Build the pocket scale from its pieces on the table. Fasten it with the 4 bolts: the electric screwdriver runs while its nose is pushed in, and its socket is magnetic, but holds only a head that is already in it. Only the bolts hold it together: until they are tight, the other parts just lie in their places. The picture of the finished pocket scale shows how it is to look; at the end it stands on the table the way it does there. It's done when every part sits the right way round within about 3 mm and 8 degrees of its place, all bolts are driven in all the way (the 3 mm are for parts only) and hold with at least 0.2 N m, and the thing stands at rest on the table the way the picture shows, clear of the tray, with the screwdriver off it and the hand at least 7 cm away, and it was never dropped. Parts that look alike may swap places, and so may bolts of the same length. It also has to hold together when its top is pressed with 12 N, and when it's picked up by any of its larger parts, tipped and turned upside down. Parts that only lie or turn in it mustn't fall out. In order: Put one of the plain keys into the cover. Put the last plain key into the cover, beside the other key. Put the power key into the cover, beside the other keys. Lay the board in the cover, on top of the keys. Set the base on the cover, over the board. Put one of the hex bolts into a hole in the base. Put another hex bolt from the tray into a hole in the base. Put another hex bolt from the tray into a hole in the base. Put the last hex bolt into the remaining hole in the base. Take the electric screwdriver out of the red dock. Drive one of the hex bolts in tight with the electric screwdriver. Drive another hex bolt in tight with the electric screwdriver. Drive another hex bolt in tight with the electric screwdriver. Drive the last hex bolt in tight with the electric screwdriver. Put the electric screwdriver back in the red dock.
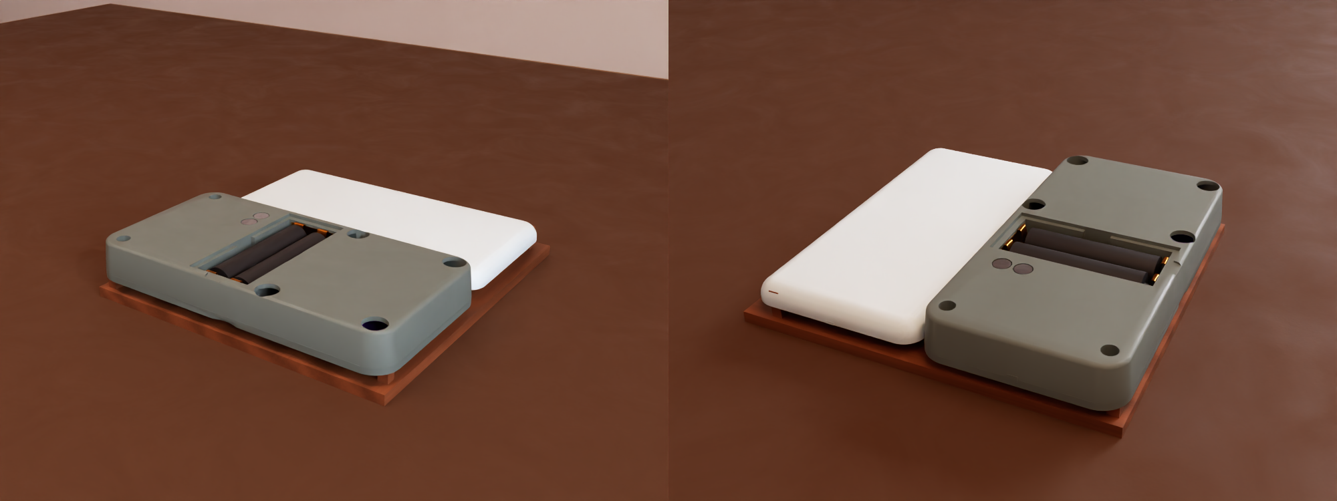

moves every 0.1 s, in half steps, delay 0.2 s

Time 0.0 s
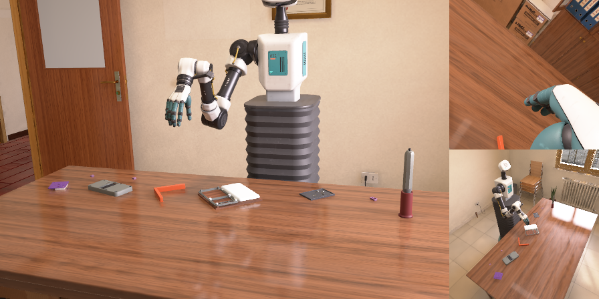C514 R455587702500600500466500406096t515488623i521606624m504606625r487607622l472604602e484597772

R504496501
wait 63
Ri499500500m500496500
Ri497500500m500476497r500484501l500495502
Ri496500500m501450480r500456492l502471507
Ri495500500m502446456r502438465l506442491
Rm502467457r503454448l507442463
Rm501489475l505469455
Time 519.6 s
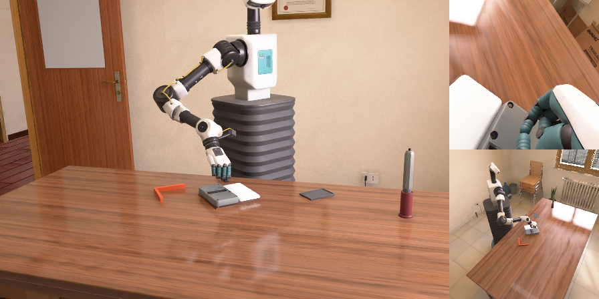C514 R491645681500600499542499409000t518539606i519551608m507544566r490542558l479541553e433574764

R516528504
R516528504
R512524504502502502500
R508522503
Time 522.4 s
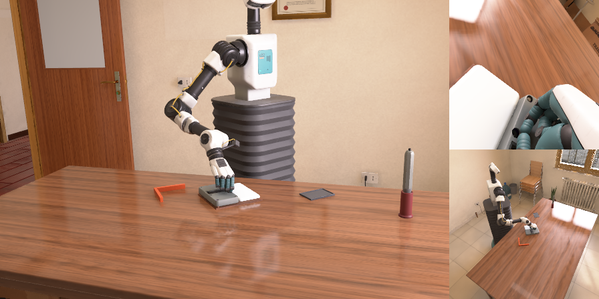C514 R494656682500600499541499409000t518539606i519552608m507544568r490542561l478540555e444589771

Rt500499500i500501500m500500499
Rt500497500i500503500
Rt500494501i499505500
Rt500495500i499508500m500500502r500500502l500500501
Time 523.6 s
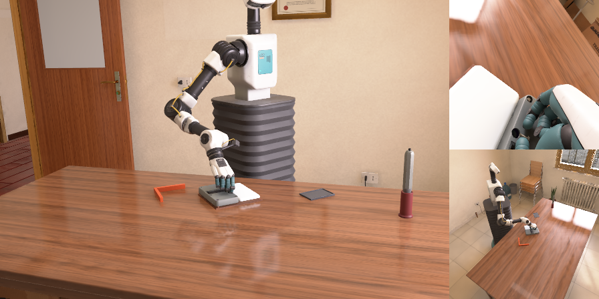C514 R494656682500600499541499409004t518533606i518561608m506543573r490540565l479539559e444589771

hold
hold
R494496499
R486496496
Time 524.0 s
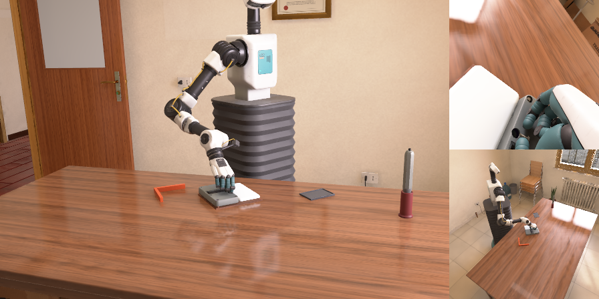C514 R494656682500600499541499409005t518533606i518561608m506544574r490540566l479539559e444589771

R481496493
R481498491
R487498494
hold
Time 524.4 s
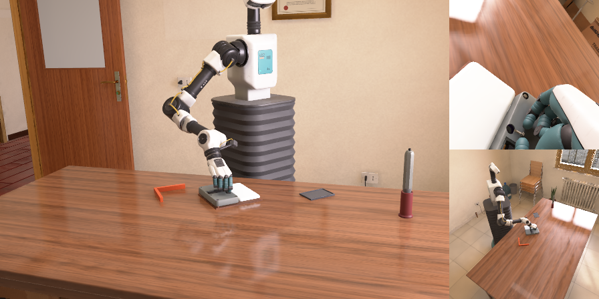C514 R492656681500600499541499409005t518533606i518561608m506544574r490540566l479539559e442587770

hold
R502496500t500502500i500498500
Rt500505500i500495500
hold
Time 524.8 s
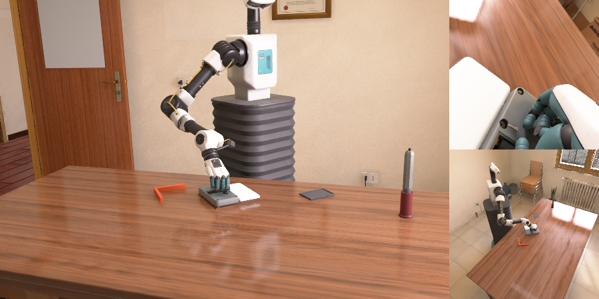C514 R490656681500600499541499409005t518533606i518561608m506544574r490540566l479539559e440585769

Ri501495500
Ri501495500
Rt500501500i501495500
Rt500502500
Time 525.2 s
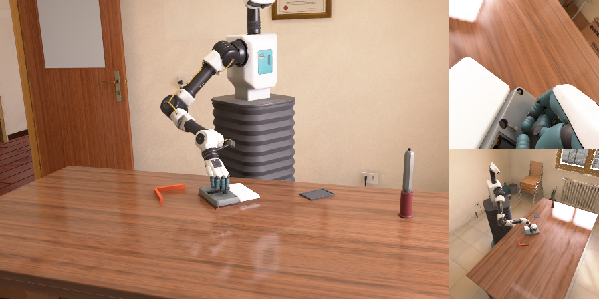C514 R490656681500600499541499409000t518537606i519556608m506544574r490540566l479539559e440585769

Rt500504500
Rt500504500
R504498501t500500499i500498499
R506498503t500502498i500495498m500500499r500500499l500500499
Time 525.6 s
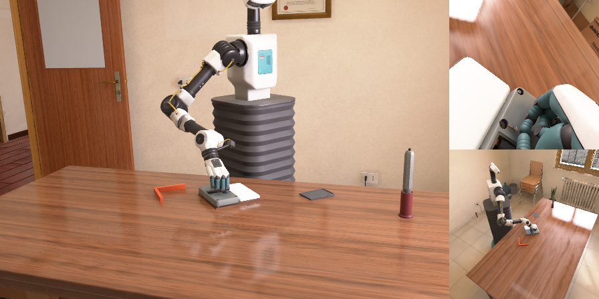C514 R490656681500600499541499409000t518539607i519552608m506544574r490540566l479539559e440585769

R508498503t501505496i501493496m500500497r500500497l500500497
R508498503t501507497m500500497l501500497
R508498503i501494496m500500497r500500497l501501497
R508498503t501506497m500500497r500500497l501501497
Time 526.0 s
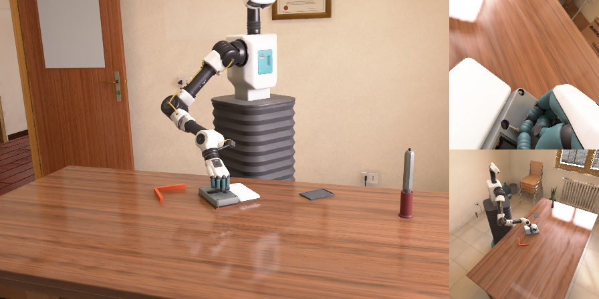C514 R490656681500600499541499409000t517540606i519551608m506544573r490540564l479539558e441586770

R508496503m500500497
R506496503m500500497r500500497l500500498
R506496503m500500497r499500497l500500498
R506496503m500500497l500500498
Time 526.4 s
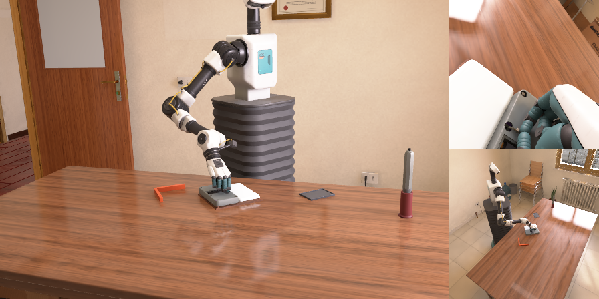C514 R492656681500600499541499409000t517540606i519550608m506544569r491540561l479540554e442587770

R508496501m500500497r500501498l500501498
R508498501r500501499
R504482501t501504497i501497497m500500499r500501500l500500501
R496458499t501499499i500503499m500498503r500499503l501498502
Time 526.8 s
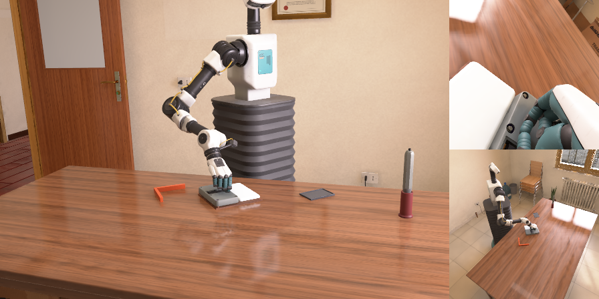C514 R492656682500600499541499409000t517540606i519550608m507544565r490540558l479540552e442587770

R490446497t500494500i499509500m500499508r500499506l500499505
R490450497t500493502i499509501m500501508l500499504
R496464499t500495501m500501506l500500503
Rr500500502l500500502
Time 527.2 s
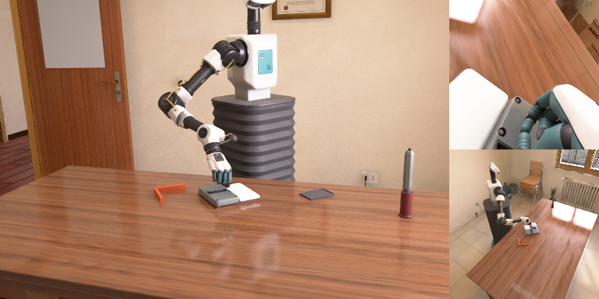C514 R492649681500600499541499409000t518539605i519554607m507542568r490540560l479539554e436580767

R502496500m500500502r500500502l500500502
Rr500500502
Rr500500502l500500502
hold
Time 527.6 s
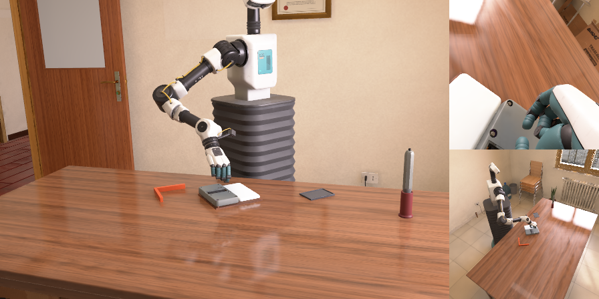C514 R491645681500600499541499409003t518534606i519560608m507543574r490540564l479539558e433573764

hold
hold
hold
hold
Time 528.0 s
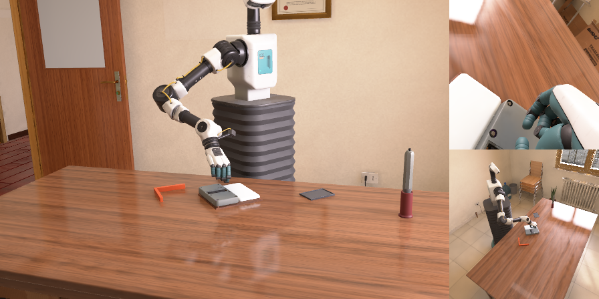C514 R491645681500600499541499409003t518534606i519560608m507544574r490540566l479539560e433573764

hold
hold
hold
hold
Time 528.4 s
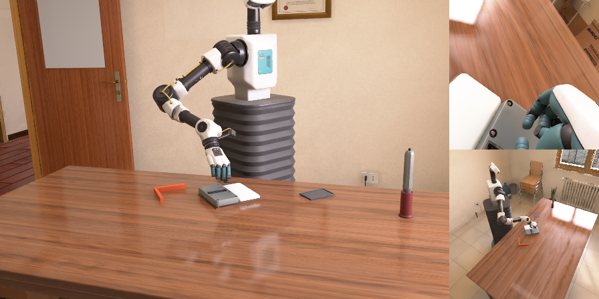C514 R491645681500600499541499409003t518534606i519560608m507544574r490540566l479539560e433573764

hold
hold
hold
hold
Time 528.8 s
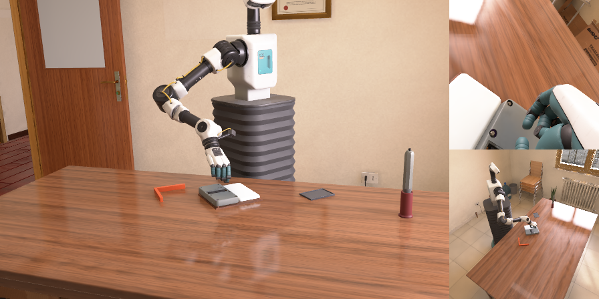C514 R491645681500600499541499409003t518534606i519560608m507544574r490540566l479539560e433573764

hold
hold
hold
hold
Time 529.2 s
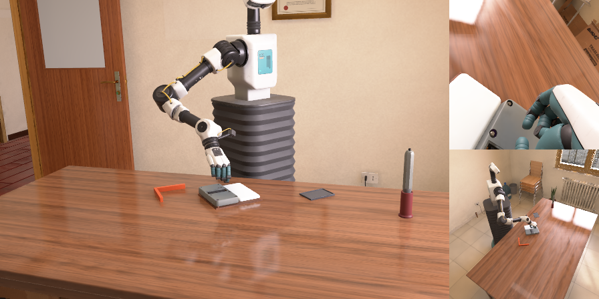C514 R491645681500600499541499409003t518534606i519560608m507544574r490540566l479539560e433573764

hold
hold
hold
hold
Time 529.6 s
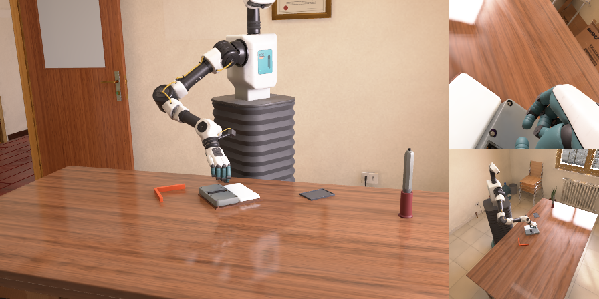C514 R491645681500600499541499409003t518534606i519560608m507544574r490540566l479539560e433573764

hold
hold
hold
hold
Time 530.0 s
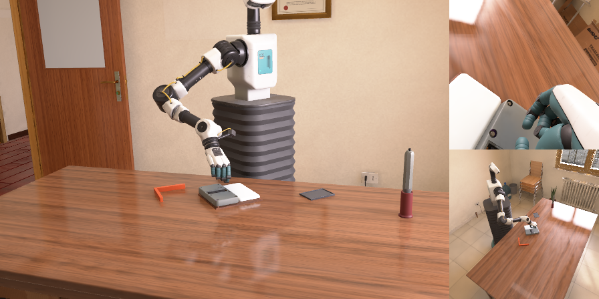C514 R491645681500600499541499409003t518534606i519560608m507544574r490540566l479539560e433573764

hold
hold
hold
hold
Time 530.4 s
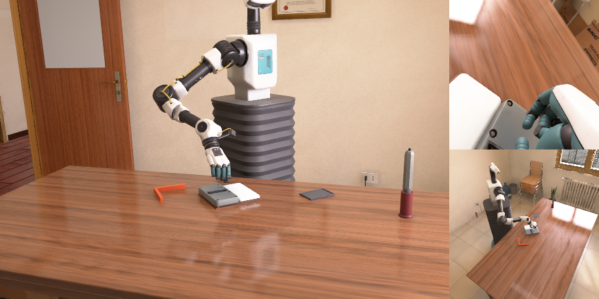C514 R491645681500600499541499409003t518534606i519560608m507544574r490540566l479539560e433573764

hold
hold
hold
hold
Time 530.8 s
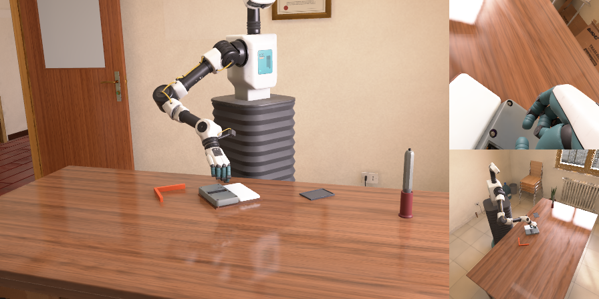C514 R491645681500600499541499409003t518534606i519560608m507544574r490540566l479539560e433573764

B501500503
B504501512
B509503523
B513505535
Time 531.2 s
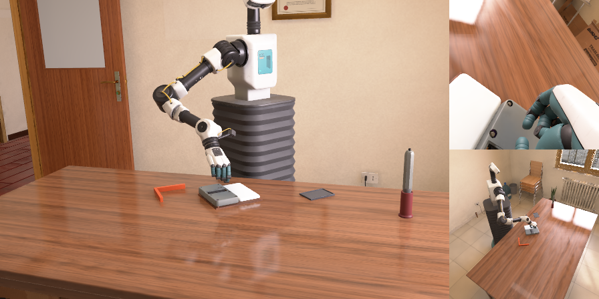C514 R491645681500600499542499409003t518534606i519560608m507544574r490540566l479539560e433573763

B517506545
B520507555
B523508563
B525509570
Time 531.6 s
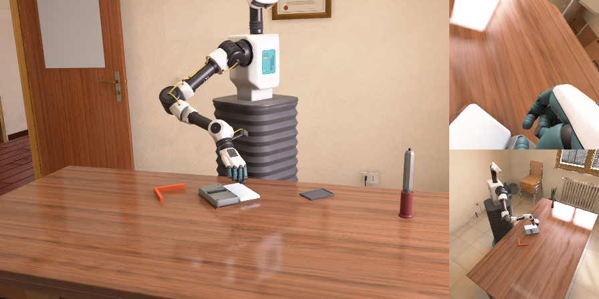C514 R505645676500600499549499413003t518534606i519560608m507544574r490540566l479539560e443573751

B527510575
B527510577
B528511579
B528510578
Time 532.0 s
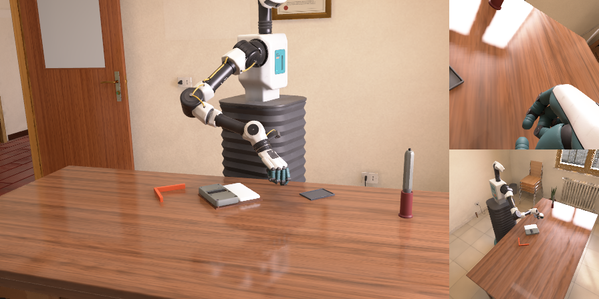C514 R548645666500600499567499426003t518534606i519560608m507544574r490540566l479539560e468573727

B528510576
B526509571
B524509566
B521508558
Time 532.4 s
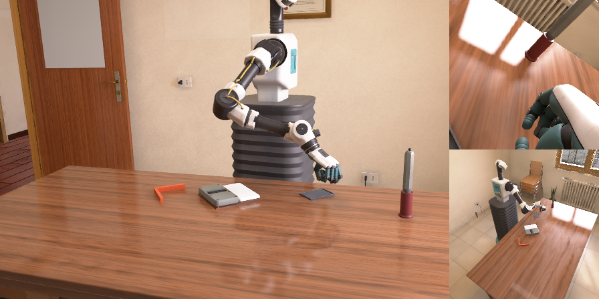C514 R593645666500600499582499443003t518534606i519560608m507544574r490540566l479539560e501573707

B517506548
B514505539
B510503527
B506502516
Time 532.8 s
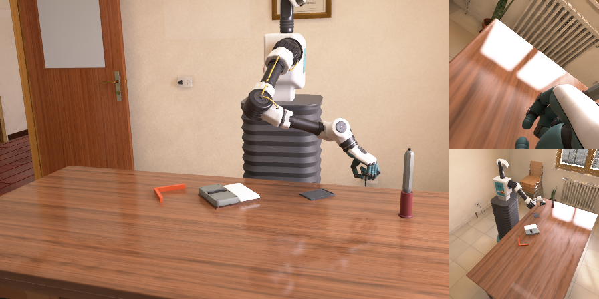C514 R628645674500600499591500459003t518534606i519560608m507544574r490540566l479539560e529573698

hold
hold
hold
hold
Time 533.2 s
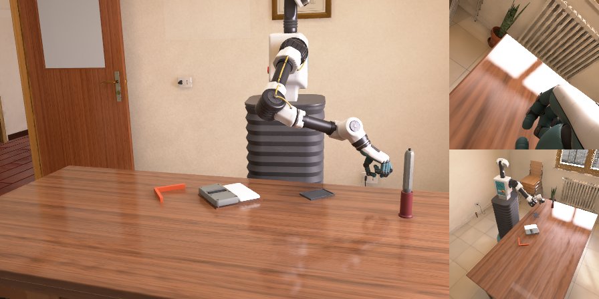C514 R638645677500600500593500464003t518534606i519560608m507544574r490540566l479539560e538573696

hold
hold
hold
hold
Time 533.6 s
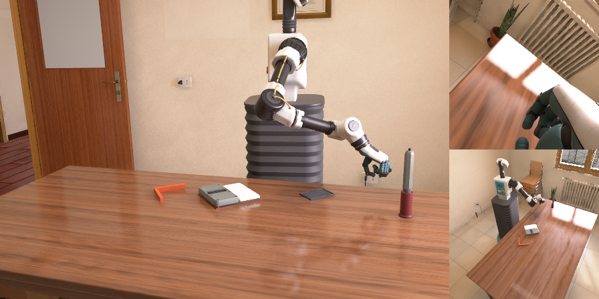C514 R637645677501600499593499464003t518534606i519560608m507544574r490540566l479539560e538573696

hold
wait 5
Rt500499500i500501500
R504494499494500503500t499487500i498513500
R511492493485500508500t497482506i496523509
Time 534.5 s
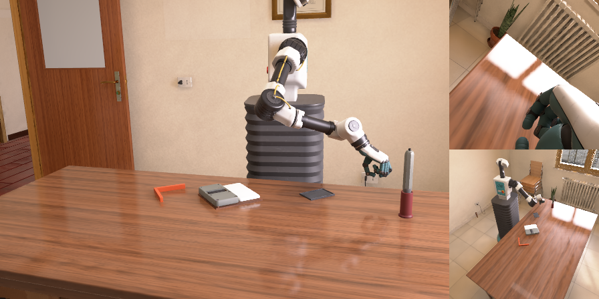C514 R637645677501600500593499464003t518534606i519560608m507544574r490540566l479539560e538573696

R516490486476502511500t498479514i497530517
R521488483470502514500t499472516i499532513
R521488481465502518500t502472510
R521488481465502518500t501480502i501509499
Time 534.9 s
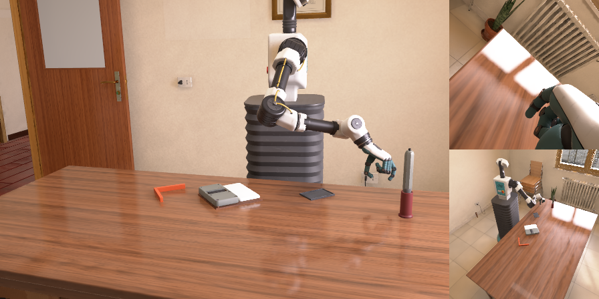C514 R639644674495599487593500463039t516513617i514590623m507544574r490540566l479539560e540580700

R519488480465502518500t499491499
R519488480465500518500
R519490480465500518500
R519490480465502518500
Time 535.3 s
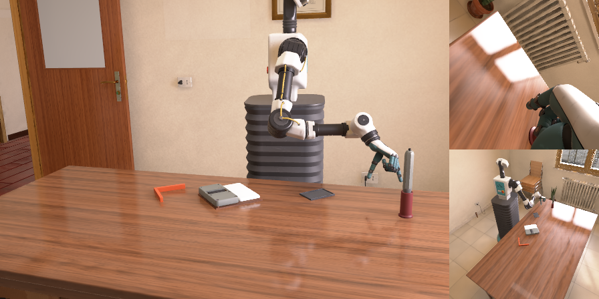C514 R642642669484593466592502462070t517489623i516603625m507544574r490540566l479539560e550595712

R521490479465502519500
R521490479467502520500
R519490480467502520500
R519492480465502518500
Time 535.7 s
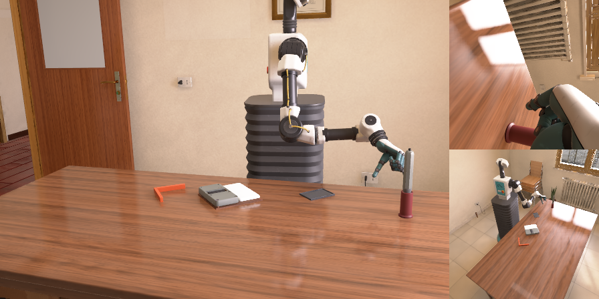C514 R646639663470577443591505460070t515488623i516601625m507544574r490540566l479539560e562604723

R521492481465500518500
R519490478467500520500
R519490478467502520500
R519492478467502520500
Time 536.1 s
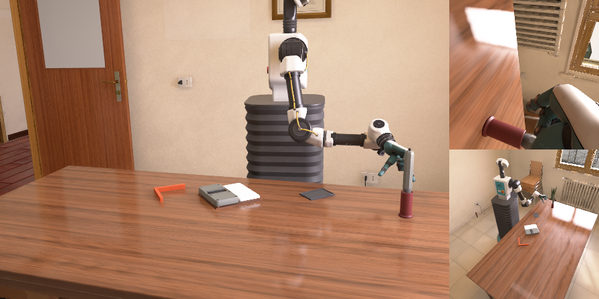C514 R650637658461556427590508457070t515488623i516601625m507544574r490540566l479539560e573607730

R517492478467500520500
R517490476467500520500
R515490478471500518500
R513492482476500515500
